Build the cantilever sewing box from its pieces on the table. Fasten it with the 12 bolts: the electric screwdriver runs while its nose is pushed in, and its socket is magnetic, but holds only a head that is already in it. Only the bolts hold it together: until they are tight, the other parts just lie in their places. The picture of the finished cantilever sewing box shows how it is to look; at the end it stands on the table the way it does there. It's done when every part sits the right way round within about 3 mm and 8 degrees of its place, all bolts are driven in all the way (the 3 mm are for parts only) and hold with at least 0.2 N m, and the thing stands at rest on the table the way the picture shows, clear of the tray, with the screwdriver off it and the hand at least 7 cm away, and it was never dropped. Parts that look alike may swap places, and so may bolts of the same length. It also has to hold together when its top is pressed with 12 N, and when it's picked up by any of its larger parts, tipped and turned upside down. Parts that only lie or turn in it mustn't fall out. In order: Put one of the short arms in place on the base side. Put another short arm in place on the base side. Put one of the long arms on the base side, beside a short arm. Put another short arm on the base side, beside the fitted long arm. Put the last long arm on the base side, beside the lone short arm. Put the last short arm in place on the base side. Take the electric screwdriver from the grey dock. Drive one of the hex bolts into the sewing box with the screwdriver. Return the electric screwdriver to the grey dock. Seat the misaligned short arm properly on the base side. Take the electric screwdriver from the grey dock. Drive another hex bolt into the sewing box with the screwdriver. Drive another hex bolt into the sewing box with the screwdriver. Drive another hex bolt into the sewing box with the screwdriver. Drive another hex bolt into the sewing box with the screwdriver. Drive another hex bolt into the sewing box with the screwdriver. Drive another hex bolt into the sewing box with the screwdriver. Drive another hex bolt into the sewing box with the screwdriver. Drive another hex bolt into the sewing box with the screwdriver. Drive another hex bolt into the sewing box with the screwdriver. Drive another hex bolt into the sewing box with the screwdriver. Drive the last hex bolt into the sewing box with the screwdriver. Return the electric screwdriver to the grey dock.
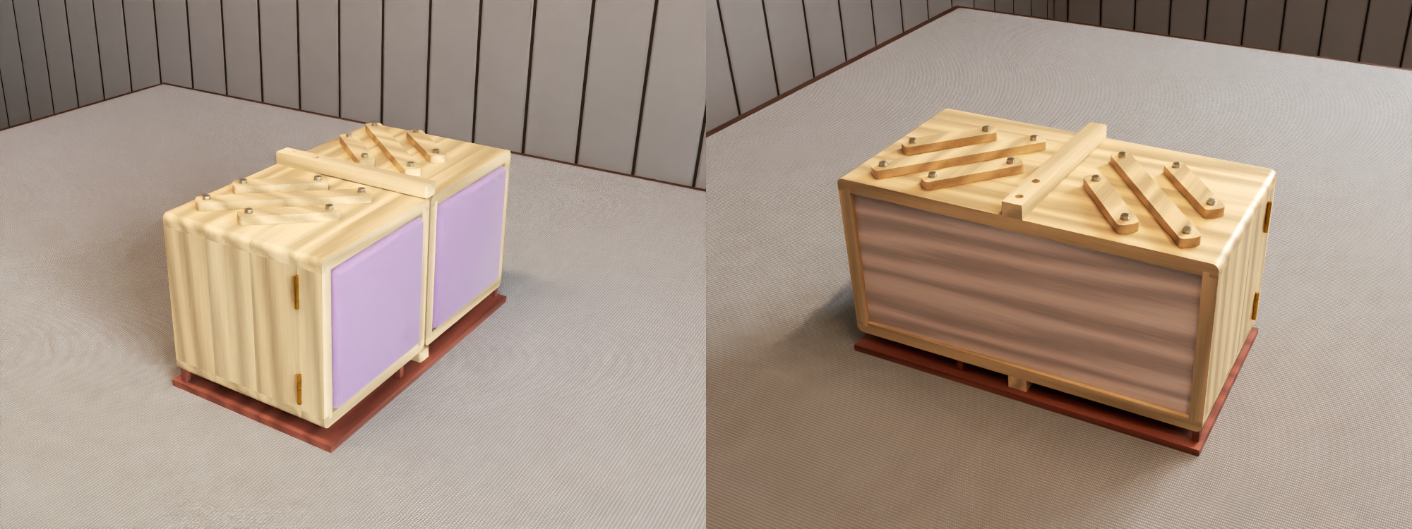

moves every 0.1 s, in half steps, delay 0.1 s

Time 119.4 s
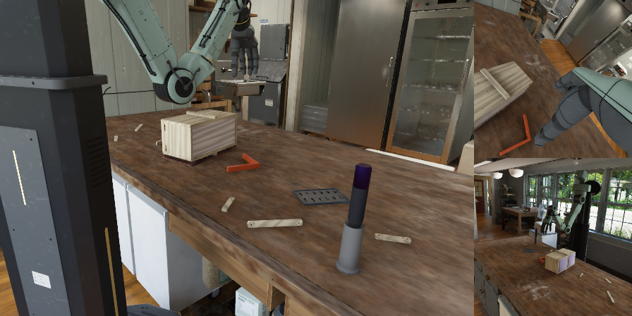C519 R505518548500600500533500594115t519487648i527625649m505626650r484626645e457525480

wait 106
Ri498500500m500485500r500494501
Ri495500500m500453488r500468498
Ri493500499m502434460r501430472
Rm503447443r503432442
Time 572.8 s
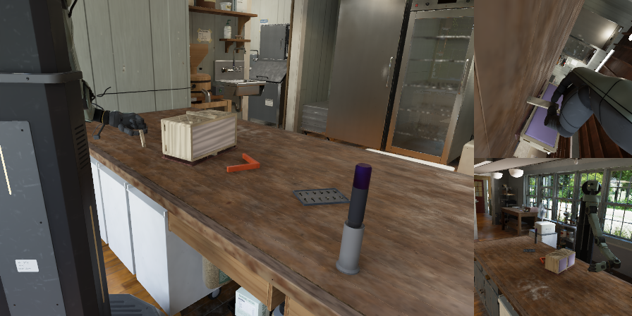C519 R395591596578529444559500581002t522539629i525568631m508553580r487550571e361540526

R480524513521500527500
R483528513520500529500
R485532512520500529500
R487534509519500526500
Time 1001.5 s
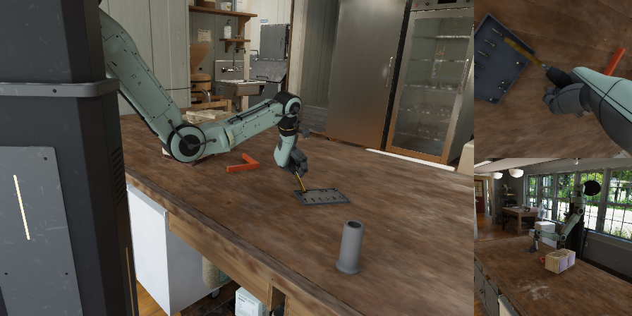C519 R562597507573560532434574511000t544576623i527548579m507548579r487544572e467557449

hold
hold
hold
hold
hold
Rm500507491r499508493
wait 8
Rm499507490
hold
hold
hold
Rr499509494
Rm500507491
hold
R498500499
R499504497
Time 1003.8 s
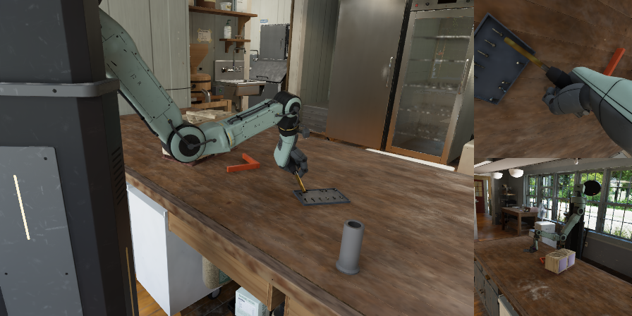C519 R562597507573560532434574511000t544576623i527548579m507548579r487544572e467557449

R499512494
R497516493m501507490
R496516495
R498510496
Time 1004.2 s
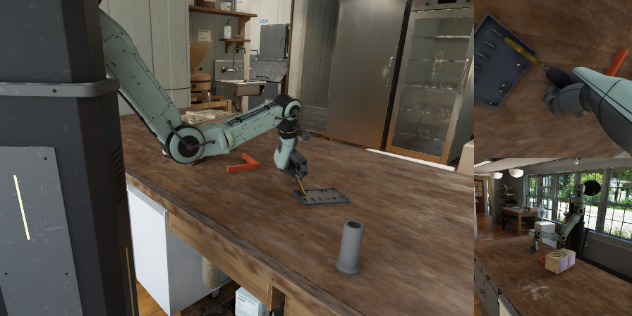C519 R562599506573560532434574511000t544576623i527548579m507548579r487544572e467558449

R498506499i501508492
hold
hold
R500502500t499504498
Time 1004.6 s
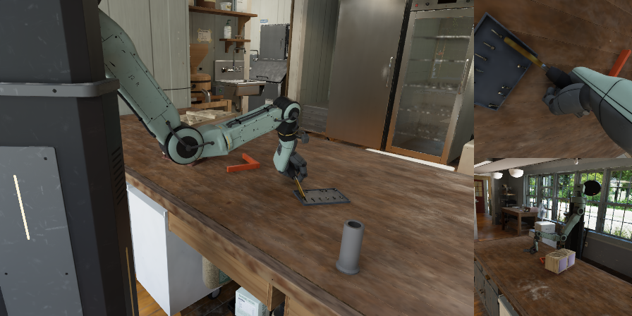C519 R562601506573560532434574511000t544575623i527549579m507548579r487544572e466558448

R500502500502498501500
Rt498504497
Rt498505497
Rm500506490
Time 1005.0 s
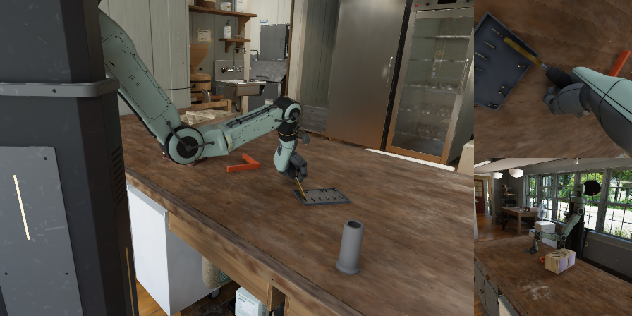C519 R562601506573560533434574511000t544576623i527549579m507548579r487544572e466558448

Ri501508491
Rt498506497r499508493
hold
Rt498506496
hold
Rt498507496
Rt498507495
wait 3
Rt498508495
hold
hold
Rt497508494r500509494
Rm499507491
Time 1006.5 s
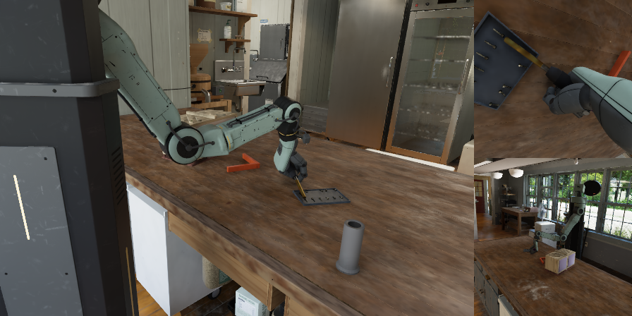C519 R562600506573560533434574510000t544577623i527549579m507548578r487544572e466558448

hold
Rt497509493
Ri502507491
hold
Rm500506490r499508493
hold
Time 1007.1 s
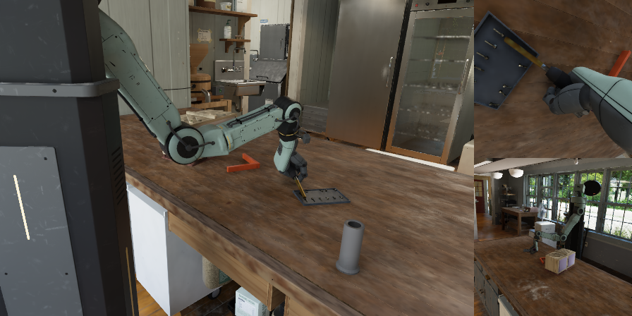C519 R562601506573560533434574510000t544577623i527549579m506548579r487544572e466558448

hold
Rt497510493
hold
Rm500507490
Rt497510492
R497504501
Ri501507490
Rm501507490
hold
Rt497511492
Rr498508494
Rt497511491
hold
R497500498499502502500
R498496496m500507490
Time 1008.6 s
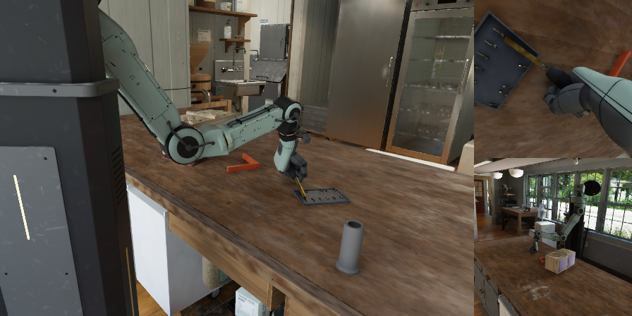C519 R562601506573560533434574510000t543577622i527549579m507548579r486544572e466558448

R499496494
R501496491t498507495r499509493
R503496488t499502499i501507490
R504496486t499501500
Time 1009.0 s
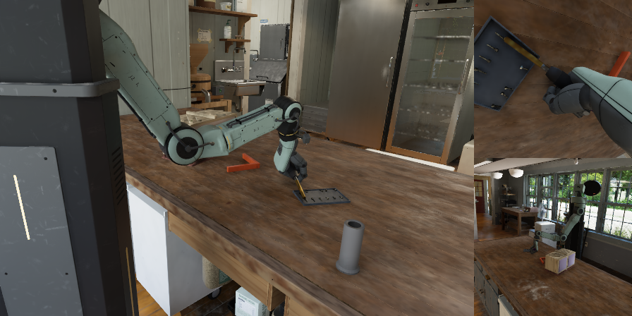C519 R562600504573560532434574511000t544578622i527549579m507548579r486544572e466559448

R502498485t499501500r500509494
R500498488
R499498497m500507491
R500498504
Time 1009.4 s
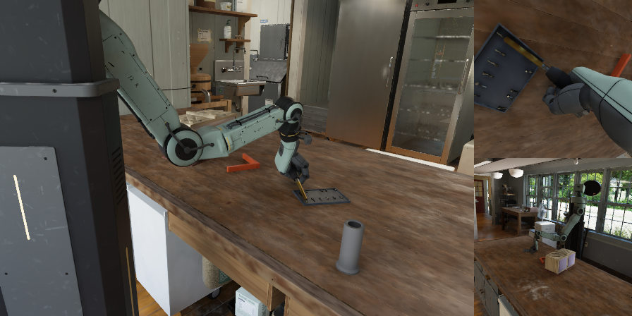C519 R562600502573560532434574511000t544576624i527548578m507548579r487544572e466559446

R499498509
R497500508i500508491r499508493
R498502503m499506490
R497504501
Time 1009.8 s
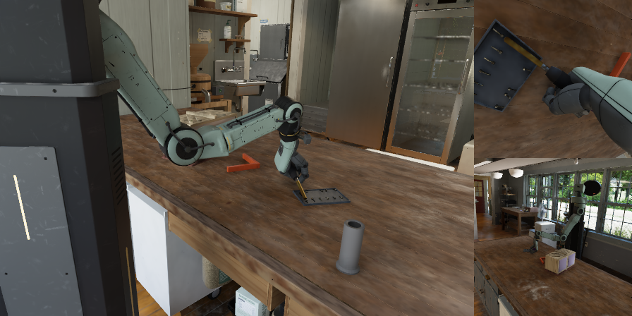C519 R562600503573560532434574511000t544576624i527548579m507548579r487544572e466559447

hold
R500502500i501508491
R500502500t499503497
Rt499504497m500506490
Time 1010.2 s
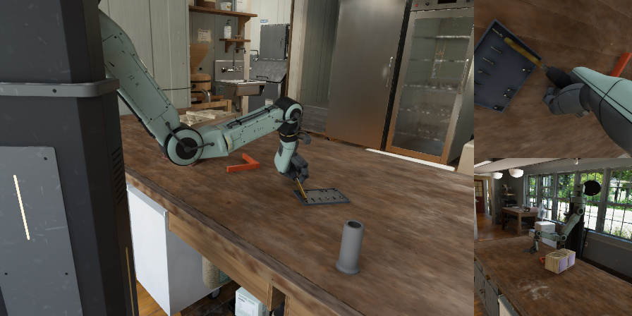C519 R562601503573560532434574511000t544575624i526548579m506548579r487544572e466559447

hold
Rt499505497
Ri502508491
Rt498506496m501507490
hold
Rt498507496
Rt498507495
Rt498508495
hold
Rt498508494
hold
Rt498509494i501508492
Rt498509493
hold
Rt498509493m500506490
hold
Rt497510493
Rt497510492
hold
Rr498508493
Rm499507490
Ri501508491
hold
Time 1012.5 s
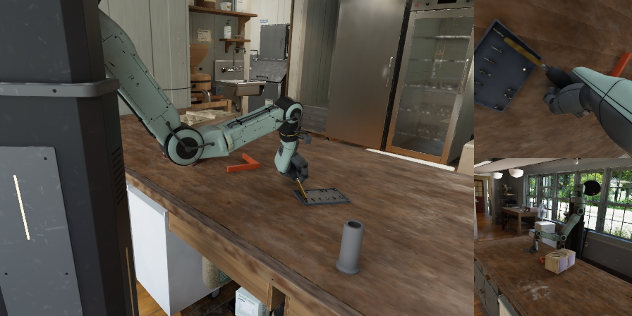C519 R562601503573561532434574510000t543577623i527549579m507548579r487544572e466559447

Rt497510492
Rr500508493
Rm500507490
Rt497511492
hold
Rm501507490
Rt498511491
Rr499509494
hold
R498502499t497511491
R504500498500504500500i501506491
R508498495500508500500
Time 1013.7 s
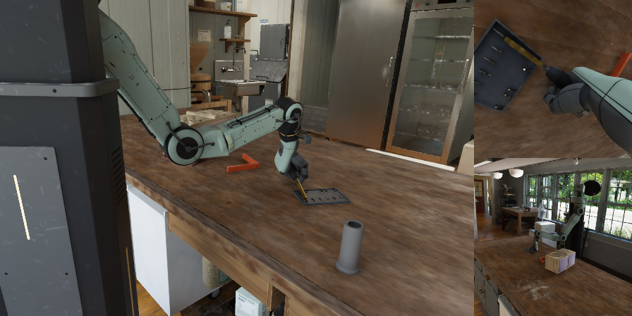C519 R563601503573561532434574510000t543578622i527549579m507548579r487544572e466559447

R506496494
R503496495500502500500
R502498497t498506496
R500498496t499502499m500507491
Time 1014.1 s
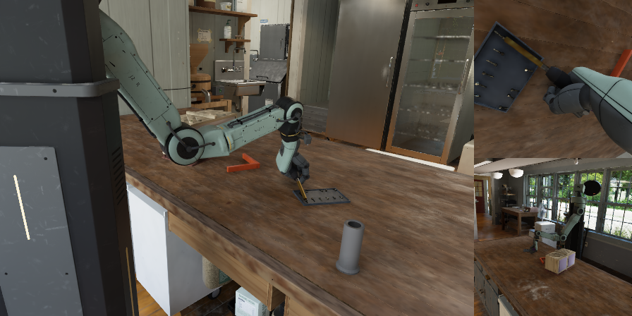C519 R564600502574560529434574513000t544578621i527549579m507548579r487544572e467558447

R500498496t500501500r499508493
R501500494t499501500
R501502494
R500502496
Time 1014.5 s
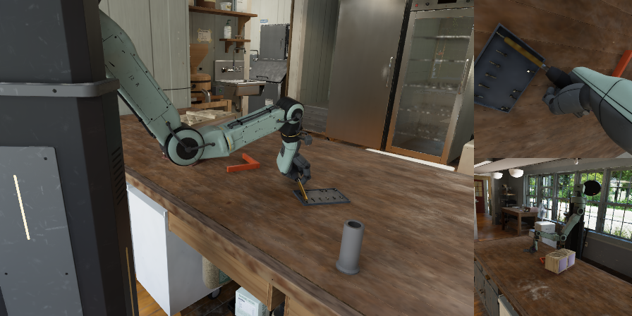C519 R564601501574560530434574513000t544576623i527548579m507548579r487544572e467559447

R499504497t499503498
hold
R498502503500500500500t499504497m499506490
R497500508501502498500
